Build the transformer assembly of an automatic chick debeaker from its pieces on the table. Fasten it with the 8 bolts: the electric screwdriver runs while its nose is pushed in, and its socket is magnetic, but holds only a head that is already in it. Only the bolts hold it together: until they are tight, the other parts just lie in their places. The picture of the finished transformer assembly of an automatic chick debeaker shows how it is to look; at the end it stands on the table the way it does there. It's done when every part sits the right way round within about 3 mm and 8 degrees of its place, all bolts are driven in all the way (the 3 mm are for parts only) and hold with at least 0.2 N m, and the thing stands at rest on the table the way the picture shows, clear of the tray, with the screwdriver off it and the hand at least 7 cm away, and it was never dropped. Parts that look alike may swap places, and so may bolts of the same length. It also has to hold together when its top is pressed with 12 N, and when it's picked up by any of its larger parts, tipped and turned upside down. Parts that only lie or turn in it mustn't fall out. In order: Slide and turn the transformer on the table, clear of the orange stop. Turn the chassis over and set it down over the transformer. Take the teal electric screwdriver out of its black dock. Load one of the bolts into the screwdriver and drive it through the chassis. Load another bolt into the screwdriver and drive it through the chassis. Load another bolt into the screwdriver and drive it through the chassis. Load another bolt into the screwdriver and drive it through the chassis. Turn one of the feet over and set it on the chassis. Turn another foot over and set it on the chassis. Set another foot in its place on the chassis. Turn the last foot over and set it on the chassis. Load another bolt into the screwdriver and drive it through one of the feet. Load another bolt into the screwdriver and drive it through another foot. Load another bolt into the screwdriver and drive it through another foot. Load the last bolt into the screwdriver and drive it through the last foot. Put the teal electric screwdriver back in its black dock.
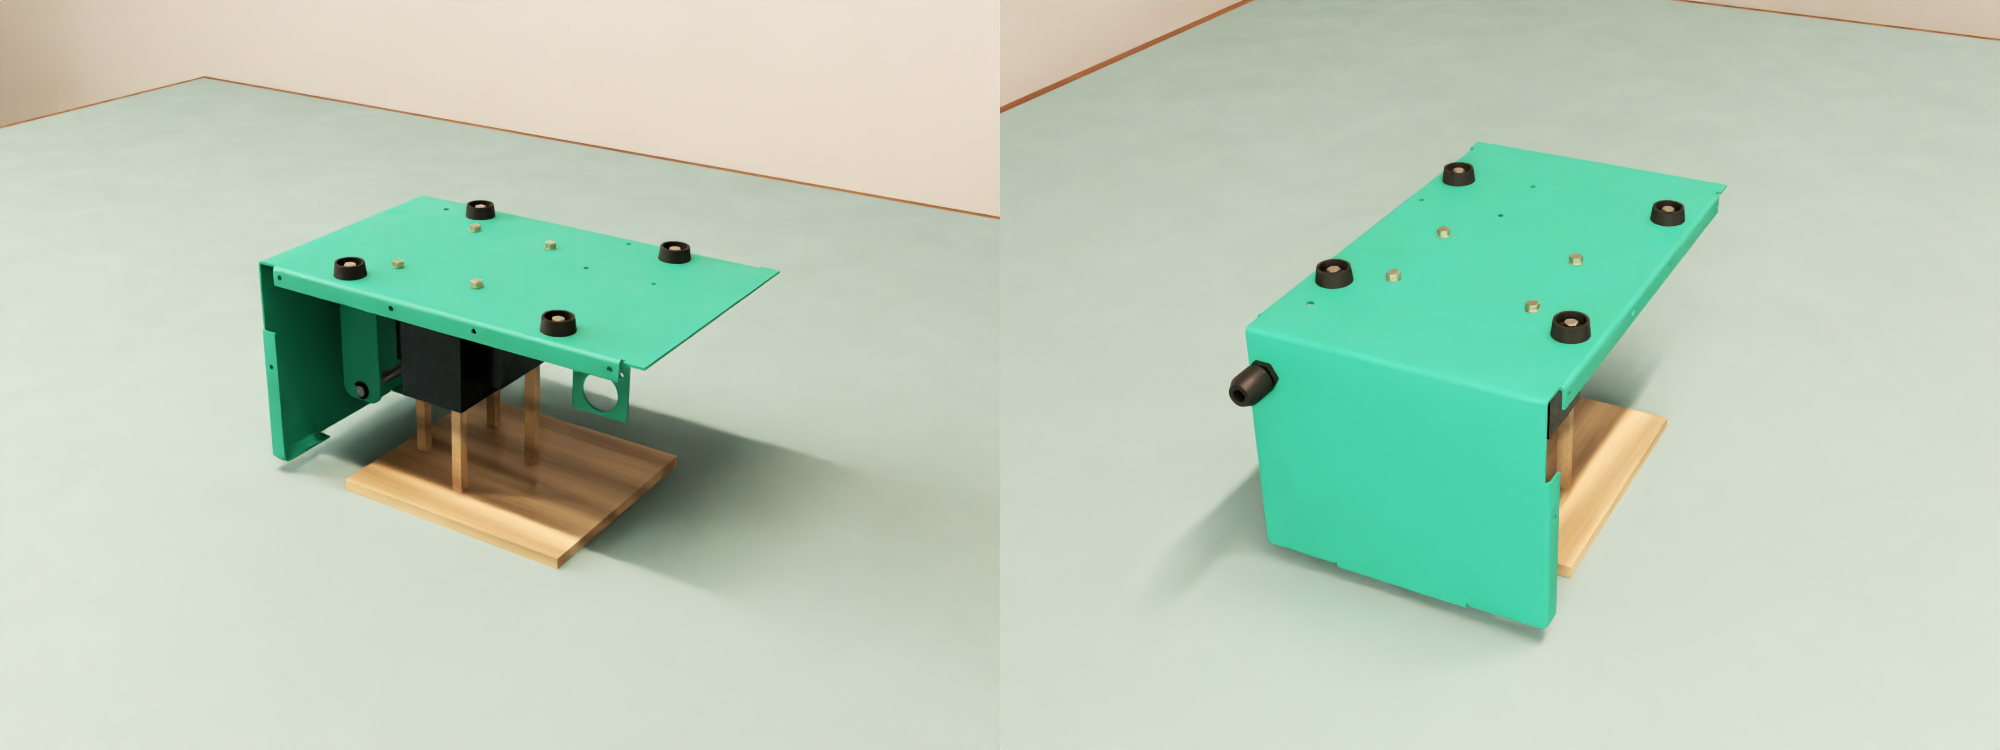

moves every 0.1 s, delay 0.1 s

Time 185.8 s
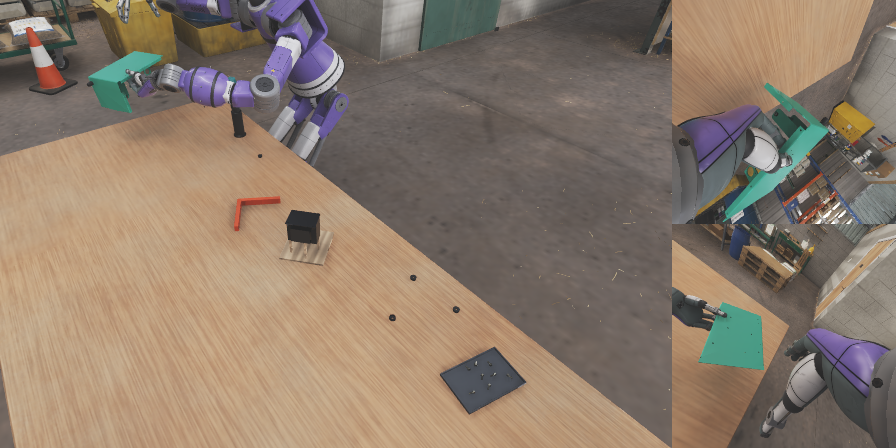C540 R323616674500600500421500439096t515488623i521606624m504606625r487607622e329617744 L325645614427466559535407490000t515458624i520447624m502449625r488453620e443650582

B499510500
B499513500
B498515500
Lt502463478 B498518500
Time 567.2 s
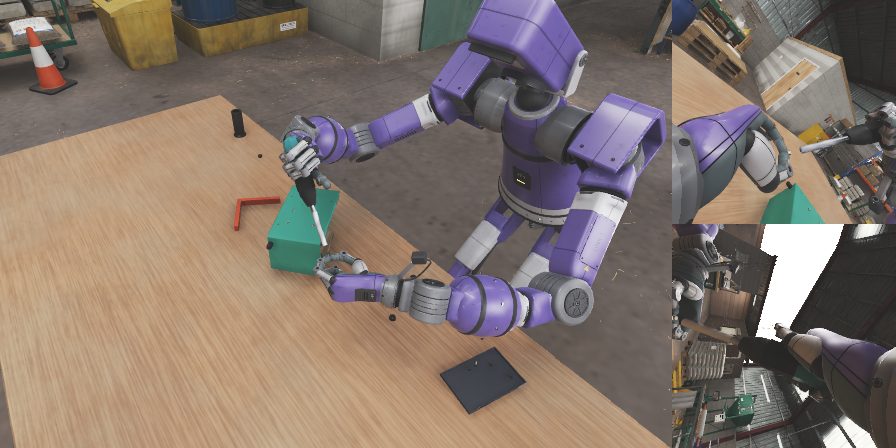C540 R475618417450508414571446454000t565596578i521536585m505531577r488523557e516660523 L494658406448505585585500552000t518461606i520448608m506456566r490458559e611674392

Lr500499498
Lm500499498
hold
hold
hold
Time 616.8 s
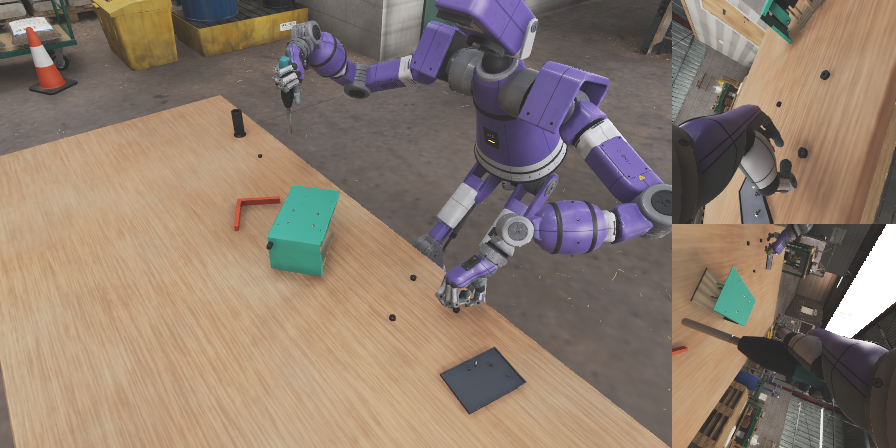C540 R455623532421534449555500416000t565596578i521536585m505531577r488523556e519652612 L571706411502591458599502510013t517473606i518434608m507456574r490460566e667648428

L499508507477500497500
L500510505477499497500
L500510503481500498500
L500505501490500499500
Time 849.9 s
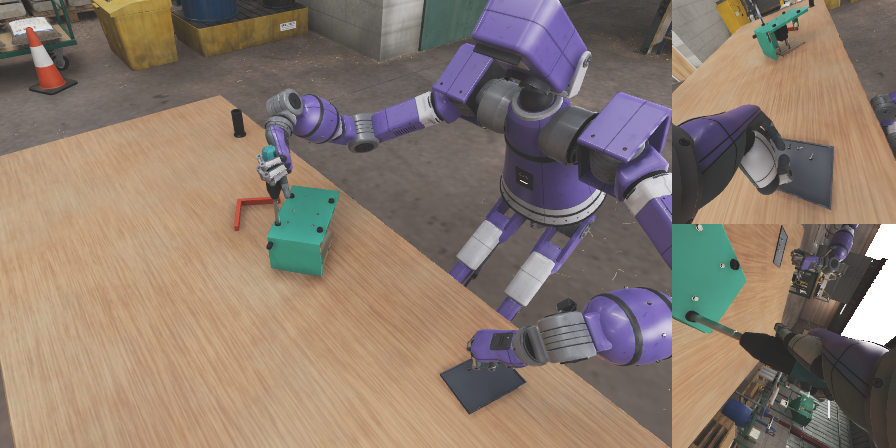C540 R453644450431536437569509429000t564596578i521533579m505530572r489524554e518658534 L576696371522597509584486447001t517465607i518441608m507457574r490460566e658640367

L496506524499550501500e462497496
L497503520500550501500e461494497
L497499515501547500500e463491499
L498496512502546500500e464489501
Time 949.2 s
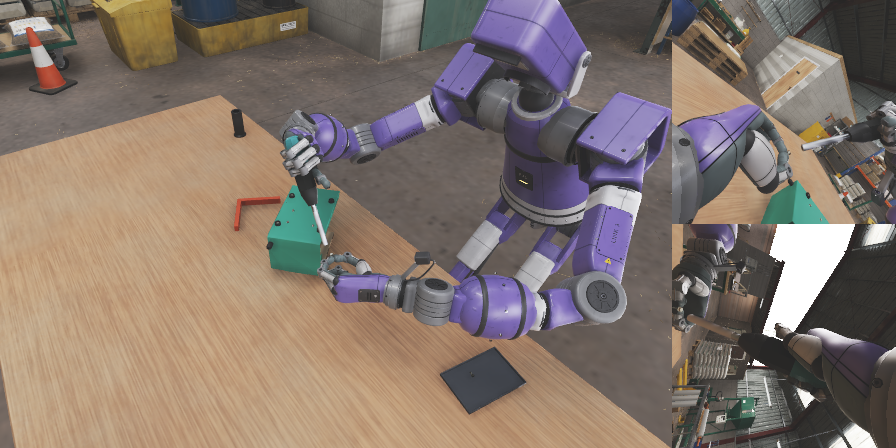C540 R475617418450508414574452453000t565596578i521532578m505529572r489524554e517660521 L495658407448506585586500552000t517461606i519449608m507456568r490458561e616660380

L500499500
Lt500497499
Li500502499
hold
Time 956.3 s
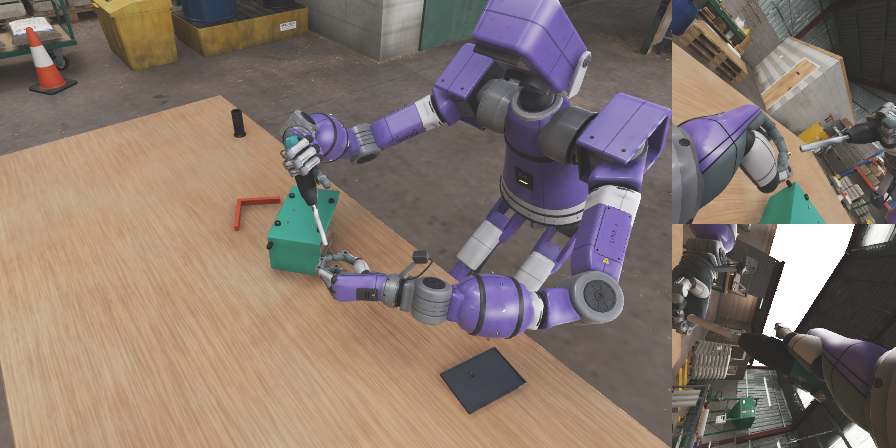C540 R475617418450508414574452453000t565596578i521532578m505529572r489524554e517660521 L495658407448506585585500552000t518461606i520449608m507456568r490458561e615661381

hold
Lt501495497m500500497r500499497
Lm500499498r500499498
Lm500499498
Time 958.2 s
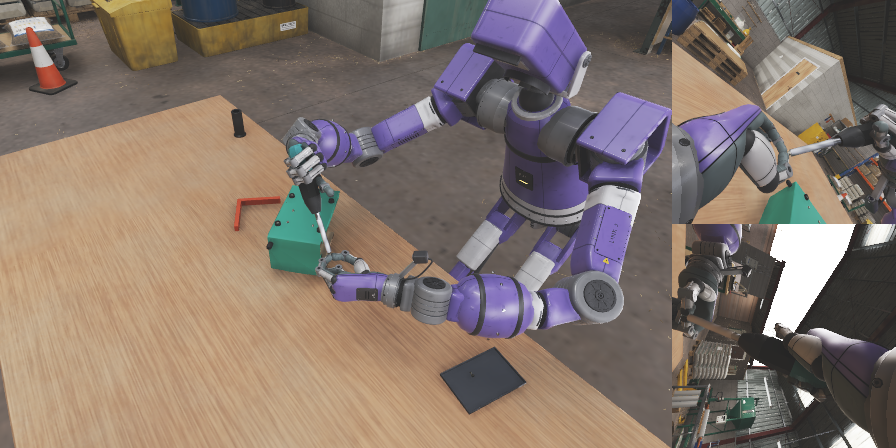C540 R476621416450508414574452453000t565596578i521532578m505529572r489524554e519662520 L495658407448506585586500552000t518461606i519449608m507455563r490457556e615661381

R501499499
R501499499
R502498497504502500500
R503497494508505500500
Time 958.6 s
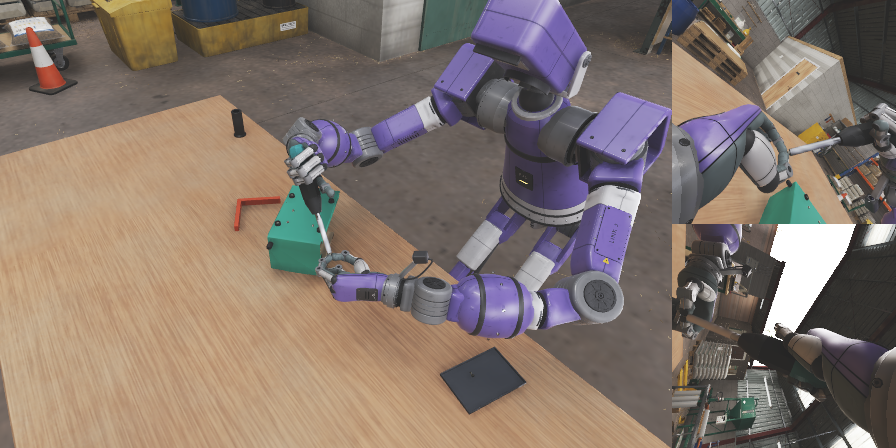C540 R477621415450509414574453452000t565596578i521532578m505529572r489524553e518662520 L495658407448506585585500552000t518461606i519449608m507455563r490457556e615661381

R504496493510508499500e487475514 L500499500
R504496493511510499500
R504497494511512499500
R504497495511514498500
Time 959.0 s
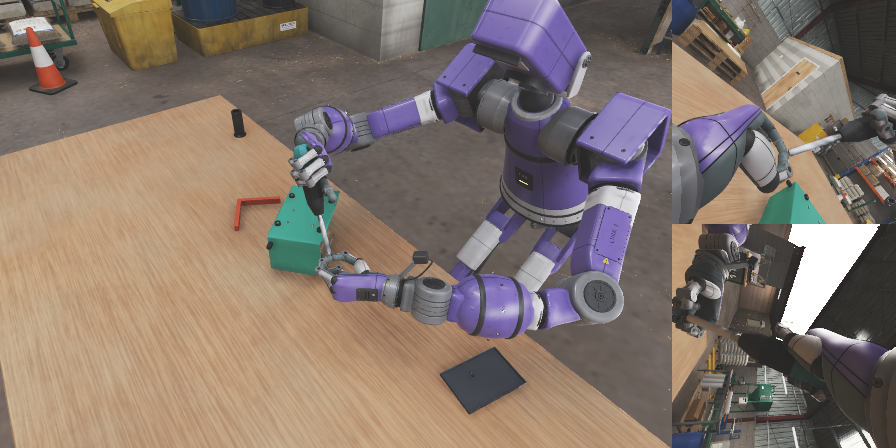C540 R478620412439521423567461436000t565596578i521532578m505529572r489524553e514652524 L495658407448506585586500552000t518461606i519449608m507455563r490457556e615661381

R503498496511515497500
R502498497510516497500
R502498498509518497500
R502498498509519497500
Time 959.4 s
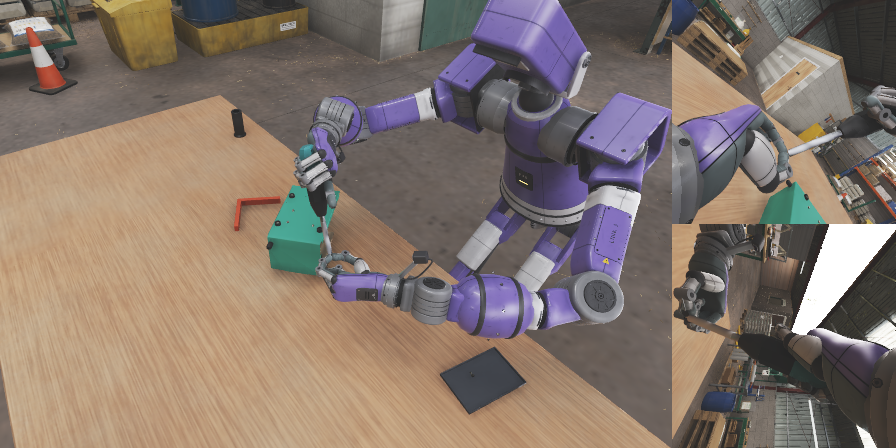C540 R478620411425533443549471418000t565596579i521532578m505529572r489524553e511646522 L495658407448506585586500552000t518461606i519449608m507455563r490457556e615661380

R502498499508518497500
R502499501508518497500
R501500503506518496500
R500500504504519495500
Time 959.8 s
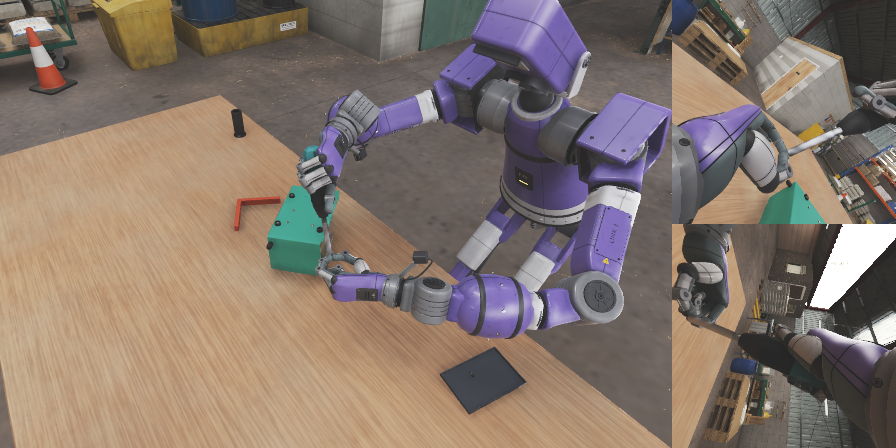C540 R478620412414541469524479405000t565596578i521532578m505529572r489524553e511645512 L495658407448506585586500552000t518461606i519449608m507455563r490457556e615661381

R500501505504518495500
R500501505504519495500
R501501506503519495500
R501502506503518495500
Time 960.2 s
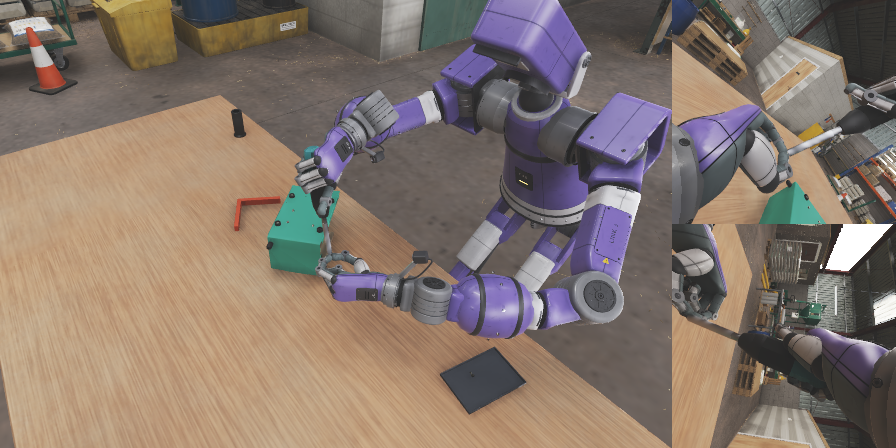C540 R478621415412548494497483402000t565596578i521532578m505529572r489524553e512643502 L495658407448506585585500552000t518461606i519449608m507455563r490457556e615661380

R501500504503512496500
R501499502
Lt500495498
R500499501500501499500
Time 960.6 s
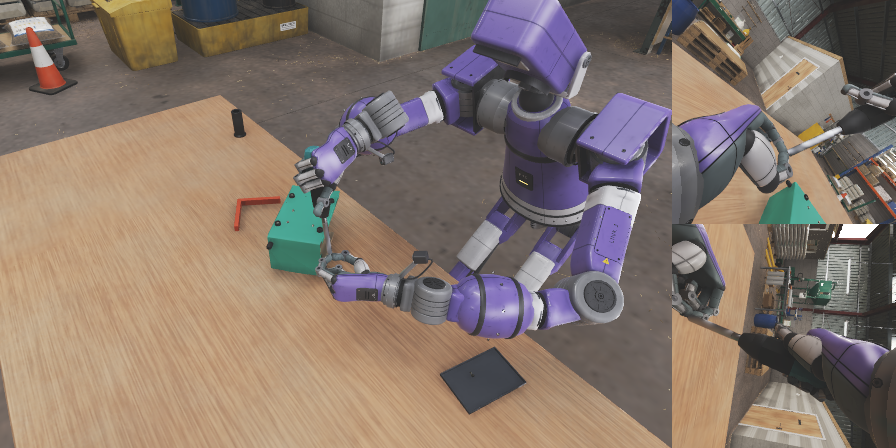C540 R478621417414551508483486403000t564596578i521532578m505529572r489524553e513640496 L495658407448506585586500552000t518461606i519449608m507455563r490457556e615661380

hold
hold
hold
hold
hold
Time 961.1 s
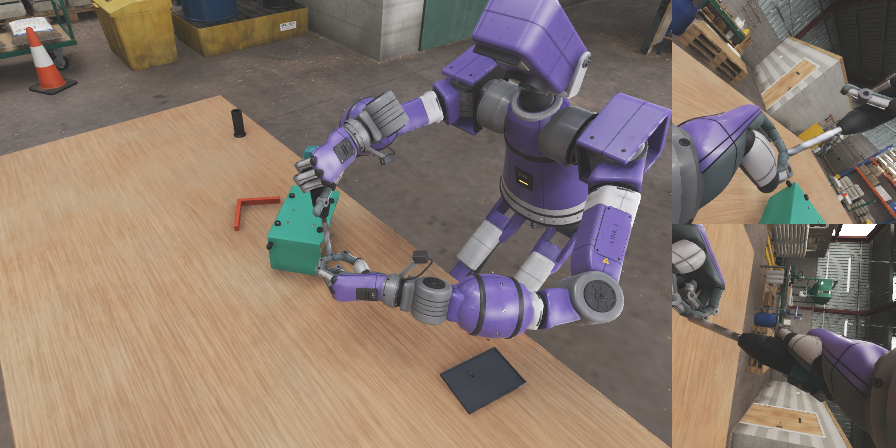C540 R478621417414551508482486403000t564596578i521532578m505529572r489524553e513640496 L495658407448506585586500552000t518461606i519449608m507455563r490457556e615661380

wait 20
Lt500496498
hold
hold
Lt500498499i500502499
Lt500501500i500499500
hold
Lt500502500i500498500
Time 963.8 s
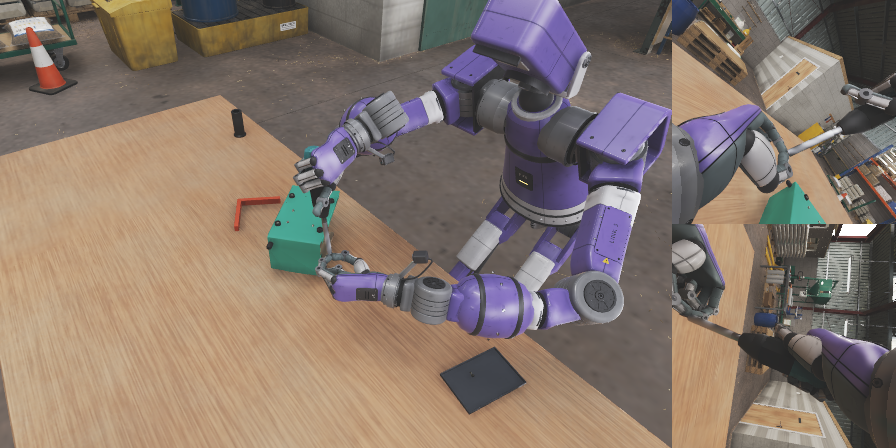C540 R478621417414551508482486403000t564596578i521532578m505529572r489524553e513640496 L495658407448506585586500552000t518461606i519449608m507455563r490457556e615661380

Lt500503500i500497500
Lt500504500i499496500
Lt500503500i499494500m500501504r500502504
Lt500501500i499496500m499500506r500503506
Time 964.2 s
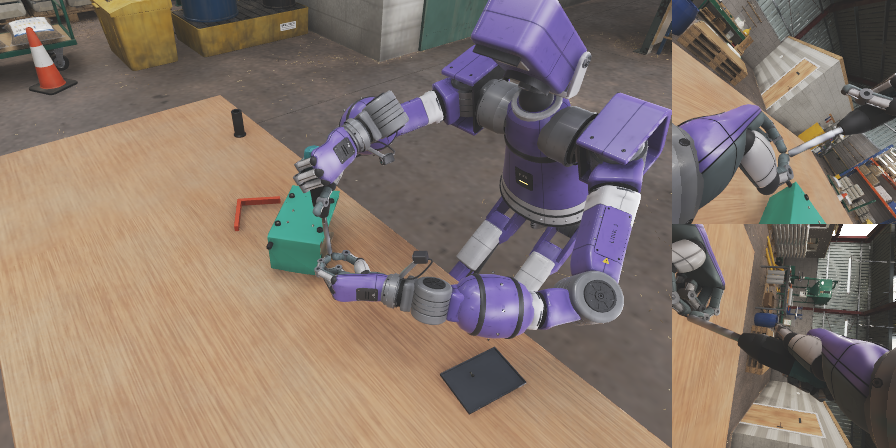C540 R478621417414551508482486403000t565596578i521532578m505529572r489524553e513640496 L495658407448506585585500552000t518464606i519445608m507455563r490457556e615661380

Lm499500506r500503507
Lm500500506r500501506
R500498500 Lm500501504
R500496501 Lm500501504r500500503
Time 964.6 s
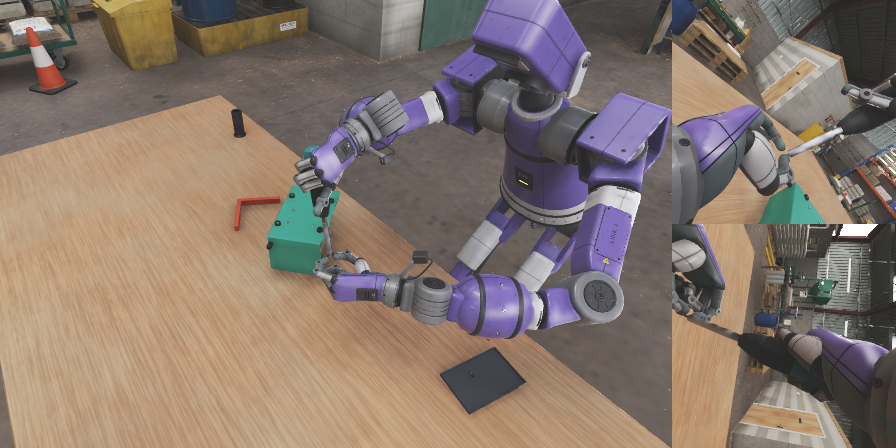C540 R478621417414551508482486403000t565596578i521532578m505529572r489524553e513640496 L495658407448506585585500552002t518465606i518441608m506456569r490460562e615661380

R500493502 Lm500500502
R500490503 L501500500m500500502
R499488503 L509502493499500499500e508496495
R499488503 L521505482496500498500
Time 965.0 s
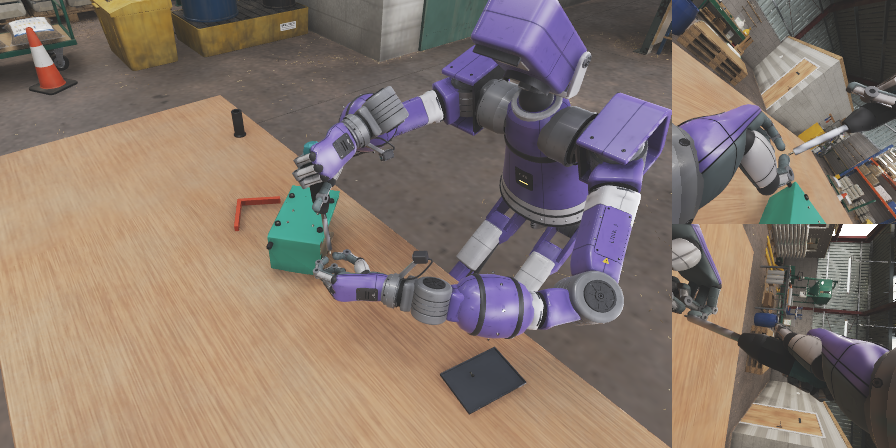C540 R478619418414551508482486403000t565596578i521532578m505529572r489524553e512639496 L495658407448506585586500552001t518465606i518441608m506457574r490460566e615661380

R500493506500495500500 L530509478491501496500
R503502512501488502500 L535514483487502493500
R504506518502485503500 L536514489485502491500
R505507520503483504500 L537515491484502490500i500499499e532468480
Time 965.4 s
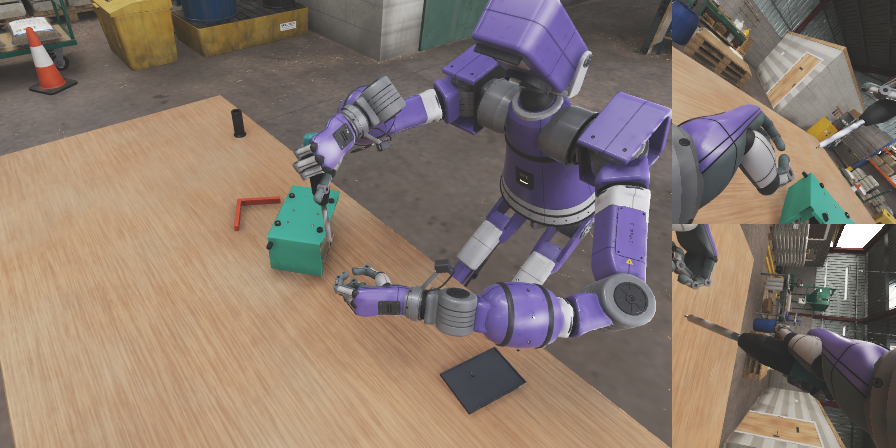C540 R478616420413549501491486401000t565596578i521532578m505529572r489524553e511639501 L506663399450519584586501551001t518465606i518441608m506457574r490460566e626656374

R506507520503482504500 L537515490483502491500
R505508519502483504500 L536514491484502491500t500501500i500499500
R504508519503483504500 L537514492484502490500
R504507519503483503500 L537514492484502490500
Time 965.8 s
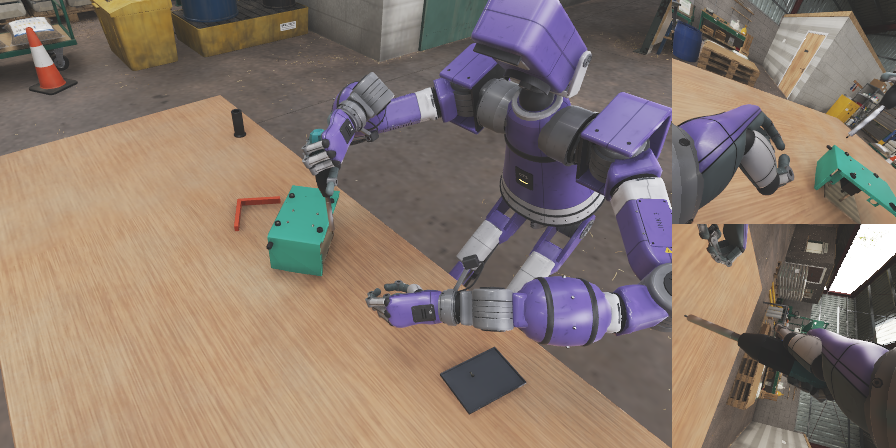C540 R480619428412543481517490402000t565596578i521532578m505529572r489524553e510644519 L523670394456546577587501549002t518465606i518440608m506457574r490460566e640643367

R505507519503483503500 L537515492484502491500
R505507520503483504500 L536516493484502491500
R503505515502487503500 L527512495488502493500
R501502507 L512505498e509506502
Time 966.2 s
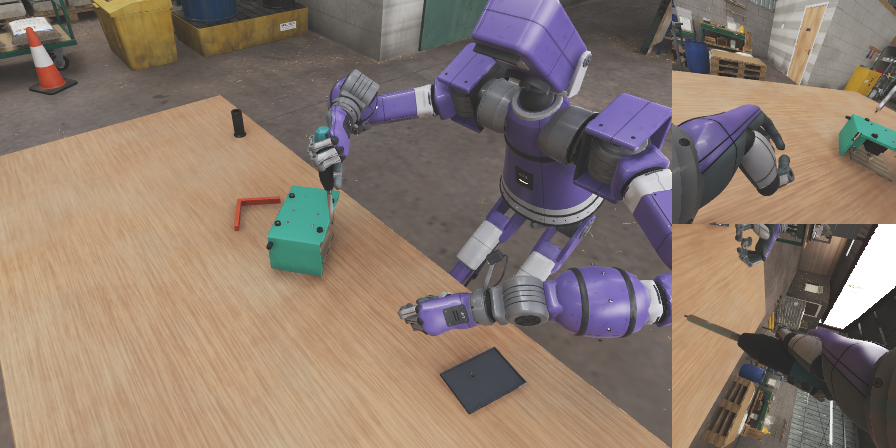C540 R482623436416538461541497409000t565596578i521532578m505529572r489524553e512644536 L539678390465569564588501547003t518466606i518440608m506457574r490460566e651634365

R500500501e500496505 L502502500499501498500e503517504
Le502521505
L500499500e502521505
Le502521506
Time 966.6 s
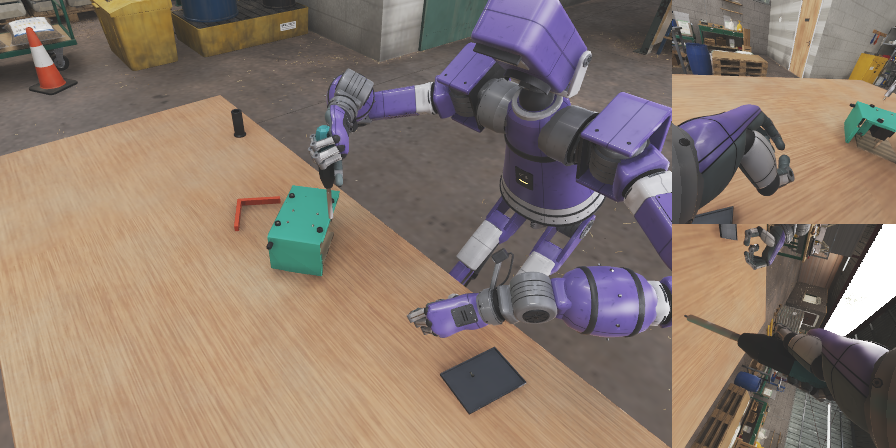C540 R482623437418537457546498411000t565596578i521532578m505529572r489524553e513643540 L542679389468573561589500546003t518466606i518440608m506457574r490460566e654639366

Le501521507
Le500523508
Le499525509
Le498526511
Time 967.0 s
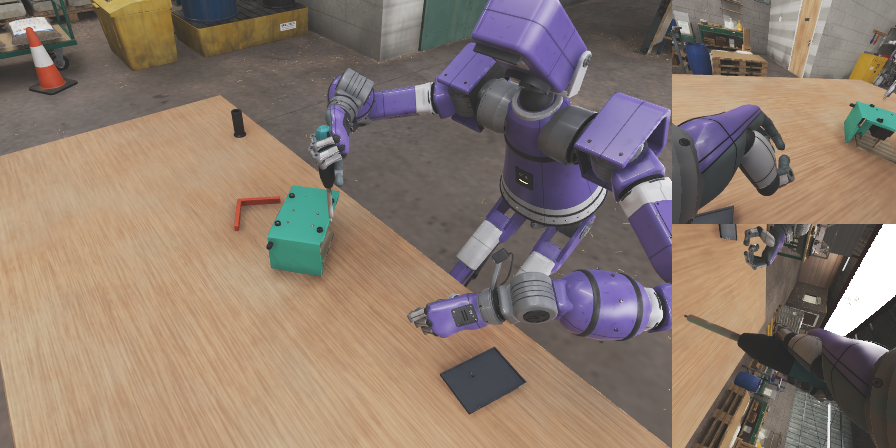C540 R483623437418538457546498411000t565596578i521532578m505529572r489524553e513643540 L542679389469573561589500546003t518466606i518440608m506457574r490460566e655649369

Le496527513
Le495527514
Le493529516
Le491529518
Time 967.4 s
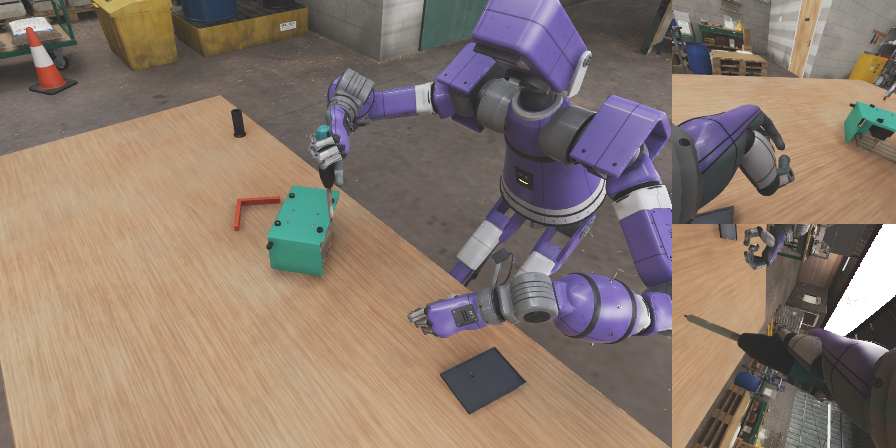C540 R483623437418538457546498411000t565596578i521532578m505529572r489524553e513643540 L543679389468573561589500546003t518466606i518440608m506457574r490460566e653660375

Le488528519
Le486529521
Le483529524
R501502504501496500500 L508503498496500498500e493518518
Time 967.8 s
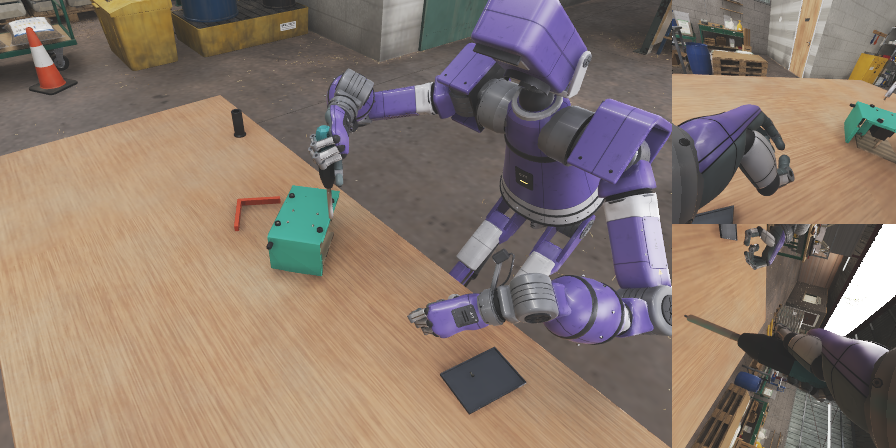C540 R483623437418538457546498411000t565596578i521532578m505529572r489524553e513643540 L543679389468573561589500546003t518466606i518440608m506457574r490460566e648673383

R503507512502489502500 L523510494489500494500
R504515518503485503500 L531514493487496492500
R504524520503485503500 L528514495491487491500
R502528519502487503500 L520512497495480492500
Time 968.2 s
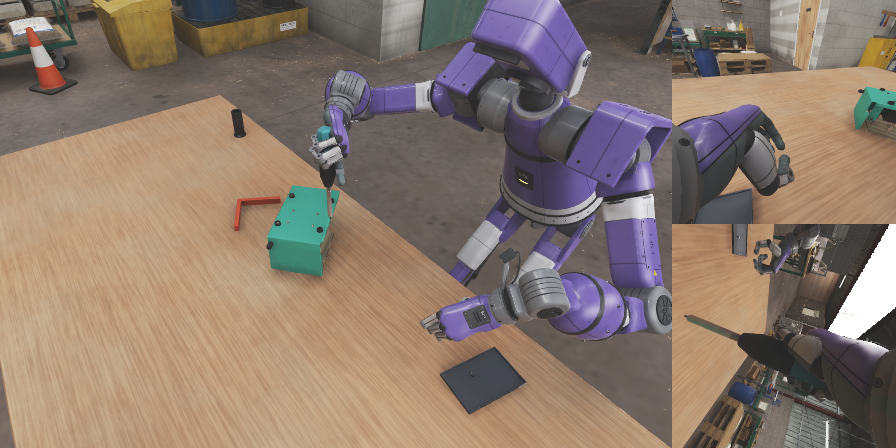C540 R484627441423536447557502418000t565596578i521532578m505529572r489524553e516641549 L551683387472582550587500548003t518466606i518440608m506457574r490460566e652676387

R502526515501490502500 L512510497498477494500
R502518509501494501500 L509510498499475495500
R501508504 L509510498500474496500
L509509498500474496500
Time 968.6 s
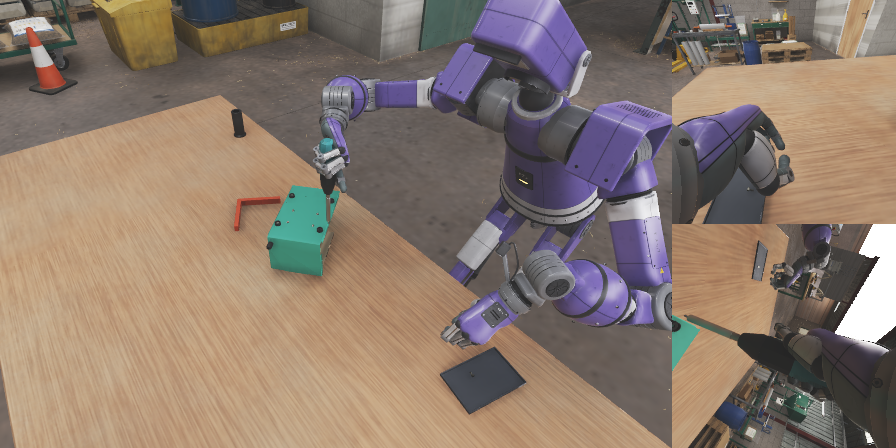C540 R485637447430534437569505428000t565596578i521532578m505529572r489524553e522641560 L557688384466587536566495575003t518466606i518440608m506457574r490460566e658679391

R500499500 L509508499500474496500
L508508499500474496500
L507509499500475495500
L507509500500474495500
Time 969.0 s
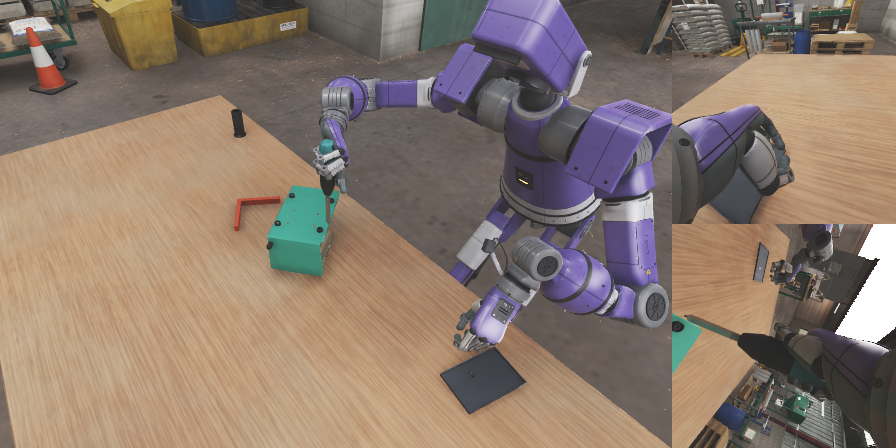C540 R485638447431534436569506428000t565596578i521532578m505529572r489524553e522641560 L561692383459589521532492594003t518466606i518440608m506457574r490460566e655685398

L507509500500474496500e476516521
L507509500500475496500
L507510500500475495500
L506508499500475495500e471512527
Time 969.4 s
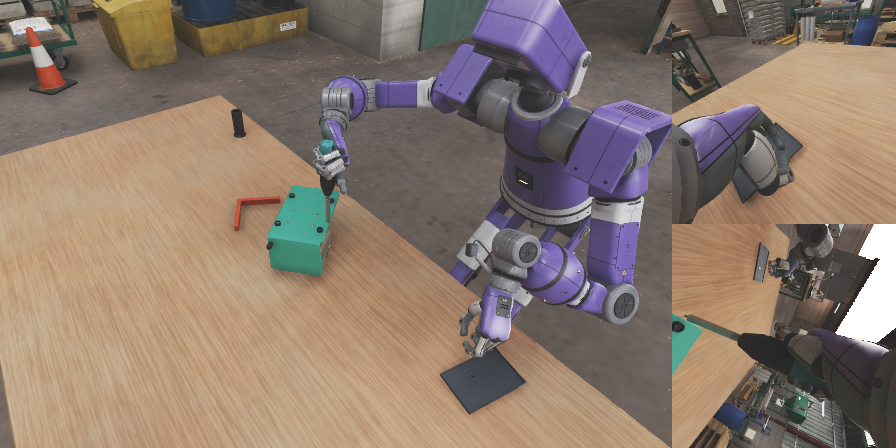C540 R485638447431534437569506428000t565596578i521532578m505529572r489524553e522641560 L565696382459591505493491599003t518466606i518440608m506457574r490460566e647691406

L505508499500474495500e461517553
L506509500500474495500e458514562
L507510500500475495500e462506553
L507510499500475495500e465499542
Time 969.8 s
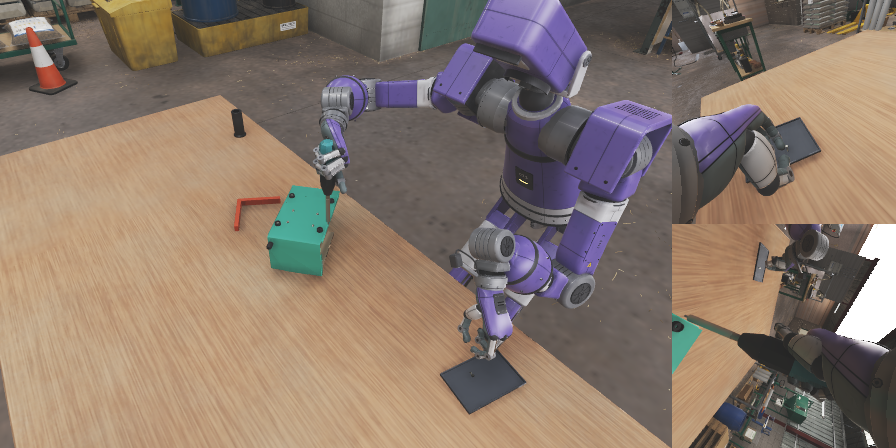C540 R485638447431534437569506428000t565596578i521532578m505529572r489524553e522641560 L568700381466594491454492589003t518466606i518440608m506457574r490460566e632697425

L506509498500474495500e466494534
L505509498499474495500e467491527
L505509498499475495500e469490522
L504507499500481496500
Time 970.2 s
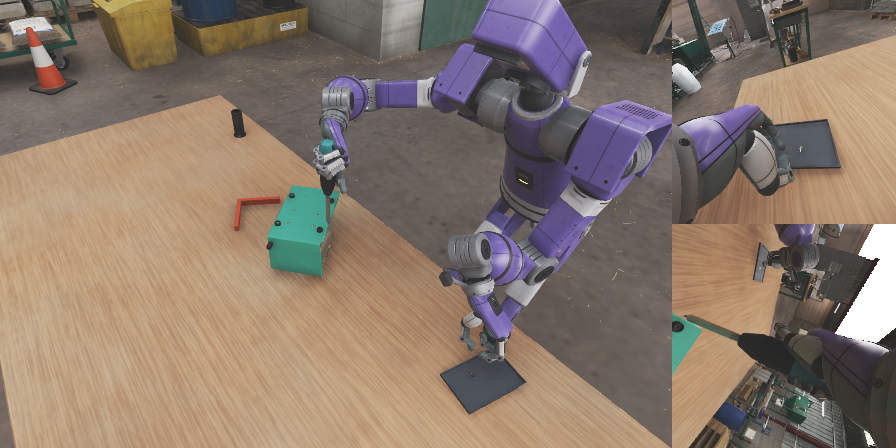C540 R485638447431534437569506428000t565596578i521532578m505529572r489524553e522641560 L572704379478596480424496564003t518466606i518440608m506457574r490460566e618695441

L501503500500491498500e488495506
L500501500
hold
hold
